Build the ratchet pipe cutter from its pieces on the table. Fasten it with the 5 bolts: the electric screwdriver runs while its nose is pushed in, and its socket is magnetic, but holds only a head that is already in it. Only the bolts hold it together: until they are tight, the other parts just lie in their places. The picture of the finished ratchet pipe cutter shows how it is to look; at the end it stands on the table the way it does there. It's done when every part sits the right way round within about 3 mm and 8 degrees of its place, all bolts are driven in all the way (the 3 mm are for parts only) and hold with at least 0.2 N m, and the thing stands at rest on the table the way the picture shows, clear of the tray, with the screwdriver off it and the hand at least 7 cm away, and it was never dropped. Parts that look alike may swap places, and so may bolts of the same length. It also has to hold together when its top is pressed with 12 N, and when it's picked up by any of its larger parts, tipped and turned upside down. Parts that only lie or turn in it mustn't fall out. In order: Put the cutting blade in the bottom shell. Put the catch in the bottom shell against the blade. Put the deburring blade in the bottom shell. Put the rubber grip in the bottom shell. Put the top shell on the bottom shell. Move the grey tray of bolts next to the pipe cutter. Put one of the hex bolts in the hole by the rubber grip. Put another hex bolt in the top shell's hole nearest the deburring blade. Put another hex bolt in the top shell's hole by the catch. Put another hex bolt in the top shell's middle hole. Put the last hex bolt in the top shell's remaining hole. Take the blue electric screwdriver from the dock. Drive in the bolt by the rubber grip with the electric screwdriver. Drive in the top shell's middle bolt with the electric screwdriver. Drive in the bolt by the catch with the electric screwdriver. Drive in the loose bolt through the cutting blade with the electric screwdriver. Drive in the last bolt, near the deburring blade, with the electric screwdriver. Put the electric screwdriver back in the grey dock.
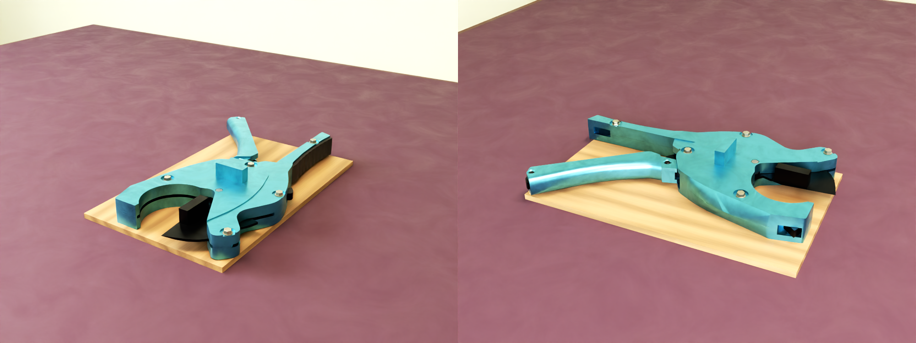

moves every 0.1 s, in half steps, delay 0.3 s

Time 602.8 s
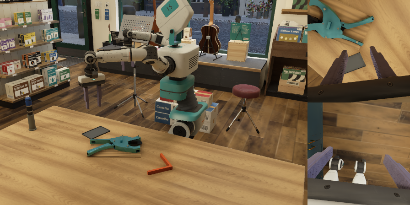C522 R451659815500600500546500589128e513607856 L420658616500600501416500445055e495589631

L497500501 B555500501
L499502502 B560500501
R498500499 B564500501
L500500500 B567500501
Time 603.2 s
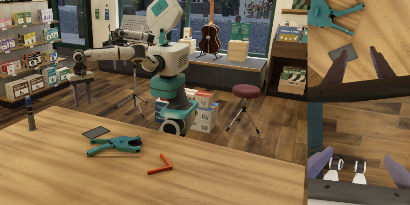C522 R433658824500600500546500589128e496607864 L403657625500600501416500445055e479589639

B569500501
L501500498 B570500501
B571500501
B570500501
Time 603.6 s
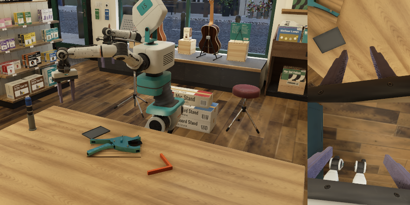C522 R407658836500600500545500589128e471607876 L378658637500600500417500445055e455589651

B568500501
B565500501
B561500501
B556500501
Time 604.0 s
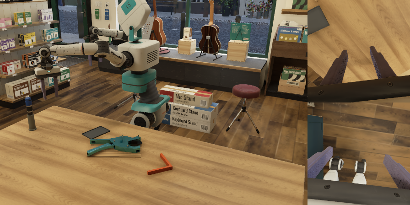C522 R379659849500600500545500589128e443607889 L351658650500600500417500445055e428589664

B551500501
B544500501
L500500500 B537500500
R502500501 L499500502 B530500500
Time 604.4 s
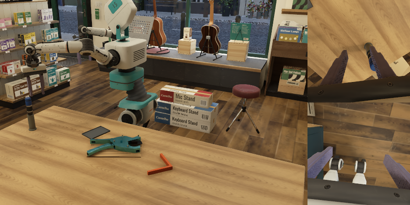C522 R356659861500600500545500589128e419607901 L328658661500600500417500444055e404589676

B523500500
R502500501 B515500501
hold
hold
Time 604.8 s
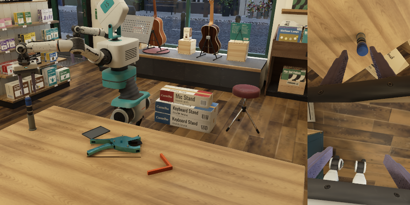C522 R342659867500600500545500590128e403607909 L314658668500600500417500444055e389589684

hold
hold
hold
hold
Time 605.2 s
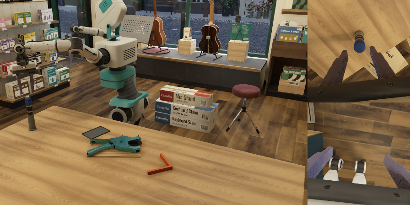C522 R340659868500600500544500590128e400607910 L312658669500600500417500444055e385589685

hold
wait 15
L500504500
L499510497
L499522496500502500503
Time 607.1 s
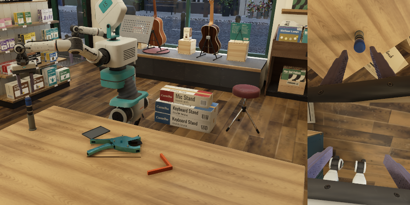C522 R340659868500600500544500590128e400607910 L312658669500600500417500444055e386589685

L500536494
L499548496
L499556497
L500560500498500499495
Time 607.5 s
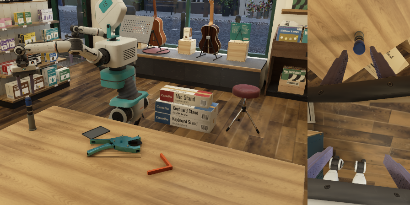C522 R340659868500600500544500590128e400607910 L312661669500600500417500445055e385590685

L501556498
L503548499
L500538500500500500505
L499528502
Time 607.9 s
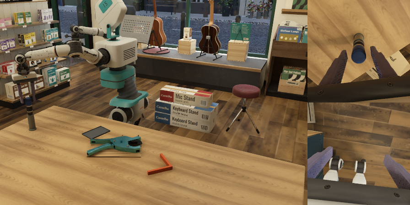C522 R340659868500600500544500590128e400607910 L312673668500600500417500445058e385594683

L499520502
L497516501
L498510499
L501506498
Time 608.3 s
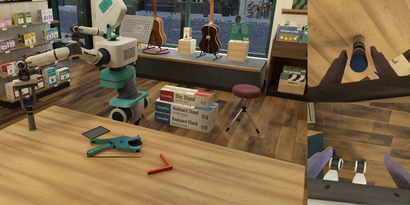C522 R340659868500600500544500590128e400607910 L312681668501600500417500445058e384597682

hold
hold
L500498500500500500460
L500498500500500500460
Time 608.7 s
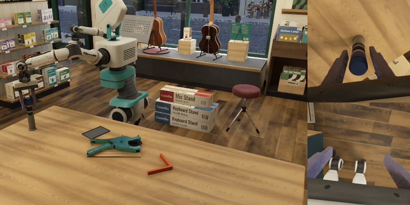C522 R340659868500600500544500590128e400607910 L312683668500600500417500445053e383598682

L500500500500500500490
L500500500500500500490
L500500500500500500490
hold
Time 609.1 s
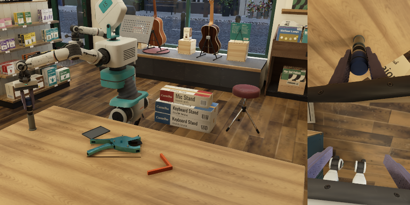C522 R340659868500600500544500590128e400607910 L312683668501600500417500445035e383597682

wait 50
L500498500
L500490500e501490503
L500478500
L500454500
L499434502
L497420501
L497416501e505476512
L496416501
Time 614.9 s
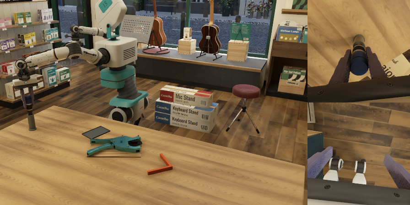C522 R340659868500600500544500590128e400607910 L312679668501600500417501445035e384595683

L491420501
L479440514
L466460529
L449482542e453496521
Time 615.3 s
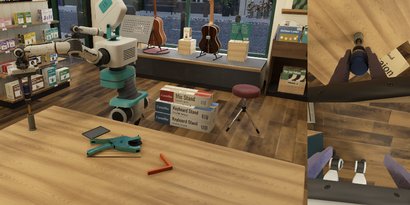C522 R340659868500600500545500590128e400607910 L311661668501600500417501445035e384591685

L433498552
L424508562e432500535
L420510567
L420510567
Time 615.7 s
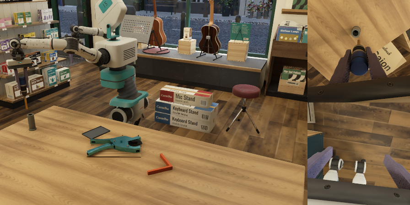C522 R340659868500600500544500590128e400607910 L304652674501600500417501445035e377589688

L421512565501498503500
L429512559
L440510550
L457504537
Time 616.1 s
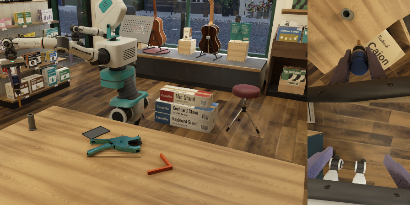C522 R340659868500600500544500590128e400607910 L287654688502600500417501445035e361589697

L473500525
L488498513
hold
L500496500
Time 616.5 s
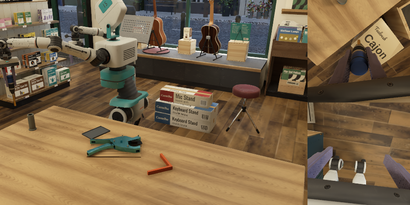C522 R340659868500600500544500590128e400607910 L275657698502600500417502444035e348592709

hold
hold
hold
hold
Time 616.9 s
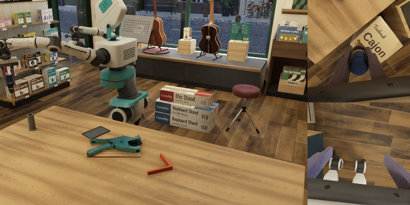C522 R340659868500600500544500590128e400607910 L273657700501600500417501444035e347592710

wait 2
B499500500
B495500500
B489500500
B482500499
L502496501 B475500499
R502498501 L499496502 B468500499
B462500499
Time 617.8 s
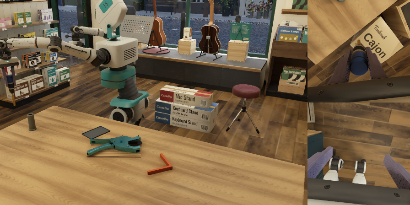C522 R341659867500600500545500590128e402607909 L275657699501600500417501444035e349592709

R504498501 B457500498
L502496501 B451500498
R502500501 B446500498
B442500499
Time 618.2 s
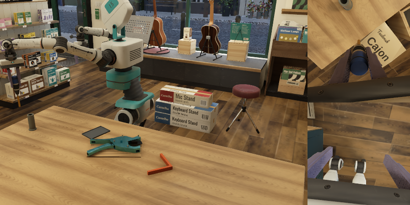C522 R354659862500600500545500589128e414607904 L286657694501600500417501444035e360592704

B438500498
L500498500 B435500498
L499498502 B432500498
B430500498
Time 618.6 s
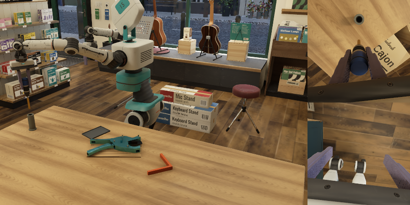C522 R375659852500600500545500589128e436607894 L306657685501600500417501445035e381592694

B428501497
B428501497
B428500498
R501500503 B429500498
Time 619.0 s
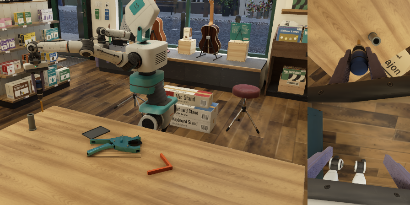C522 R402659840500600500546500589128e463607881 L332657673501600500416501445035e406592682

L502496501 B430500498
B432500497
B434500498
L499498502 B437500498
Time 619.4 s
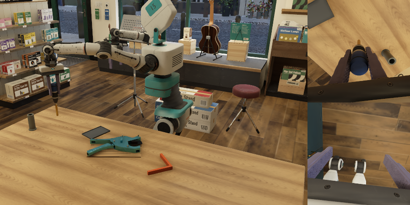C522 R431659826500600500546500589128e492607867 L359657660501600500416501446035e434592668

R498500499 B441500498
B446500498
L500498500 B451500498
B457500499
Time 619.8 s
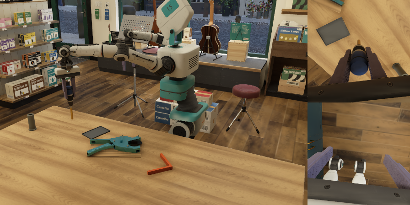C522 R457659814500600500547500588128e518607854 L385657648501600500415501447035e459592655

R500500500 L501498498 B462500499
B468500499
B475500499
R498500499 B482500499
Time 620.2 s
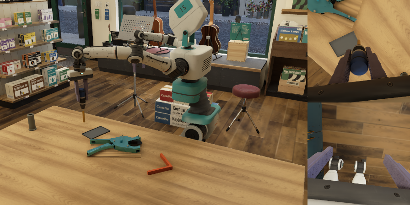C522 R476659804500600500548500588128e538607844 L404657638501600500415501447035e478592646

B488500500
R498502499 L501498498
hold
hold
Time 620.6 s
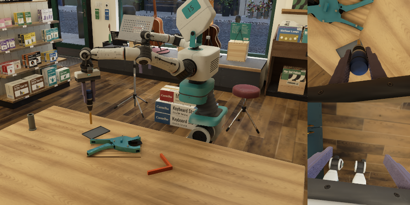C522 R487658799500600500548500588128e548607838 L413657633501600500415501447035e488592640

hold
hold
hold
hold
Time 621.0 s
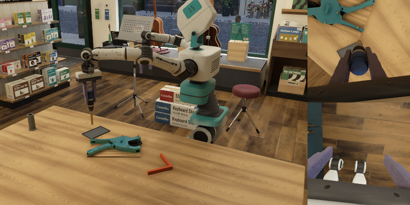C522 R487659798500600500548500588128e549607838 L415657632501600500415501447035e489592640

hold
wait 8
L504506495
L507514490
L512526481500498500500
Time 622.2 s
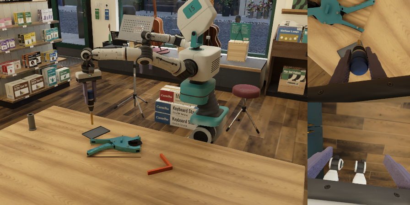C522 R488659798500600500548500588128e549607838 L415657632501600500415501447035e489592640

L517534474
L518540476500498500500
L516540482500498500500
L512530487
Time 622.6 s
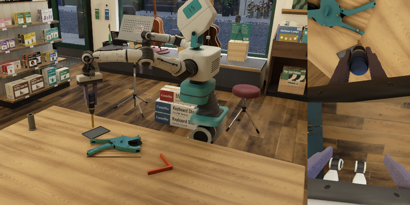C522 R488659798500600500548500588128e549607838 L417662629501600500415501447035e491593637

L506516494
L503508499
L500504500500498500500
L500502500
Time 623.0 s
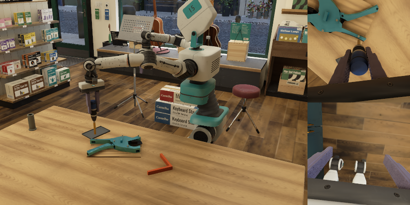C522 R488659798500600500548500588128e549607838 L419669625501600500416501446035e494595631

hold
hold
hold
hold
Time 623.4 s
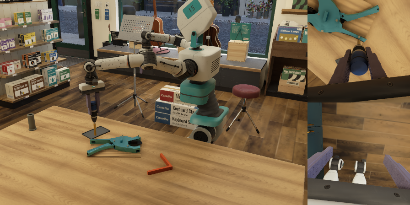C522 R488659798500600500548500588128e549607838 L420671625501600500416501445035e494596631

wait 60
L501498498
L506504487
L510510482
L508512488
L501510496
L500510500
L499512502
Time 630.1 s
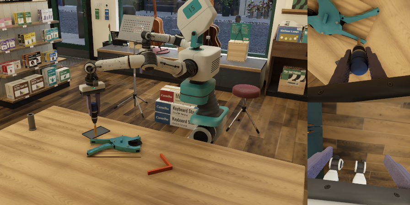C522 R488659798500600500548500588128e549607838 L421672623501600500416501445035e495597629

L502512501
L500514500
L500512500
L500510500
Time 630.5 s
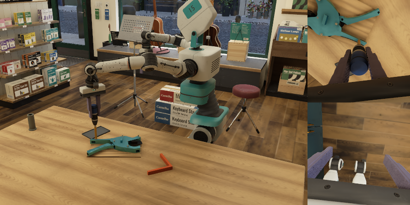C522 R488659798500600500548500588128e549607838 L421674622501600500416501445035e495598629

L501510498
L500512500
L500512500
L502512501
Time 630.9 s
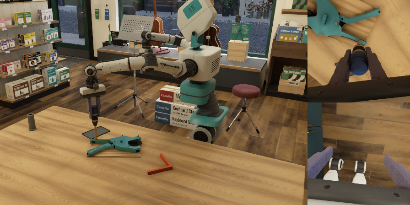C522 R488659798500600500548500588128e549607838 L421675623501600500416501445035e495598628

L502514501
hold
hold
L501514498
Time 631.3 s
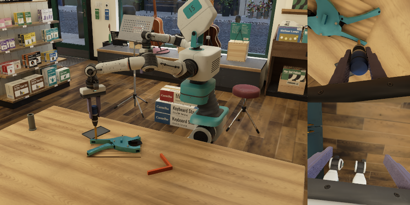C522 R488659798500600500548500588128e549607838 L421676623501600500416500445035e495598628

hold
L501514498
L500516500
hold
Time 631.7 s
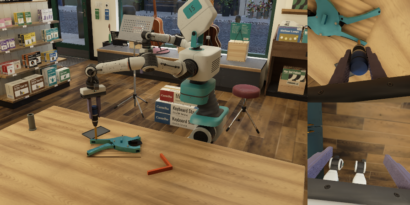C522 R488659798500600500548500588128e549607838 L421676623501600499416500445035e495599628

hold
hold
L501516498
hold
